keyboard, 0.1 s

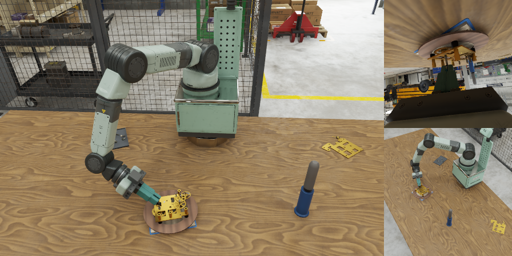R -144 737 659, 80 51 -32, 37 0 93, 4. Camera 806, -2 57 82, 100 3 0

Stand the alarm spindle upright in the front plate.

-
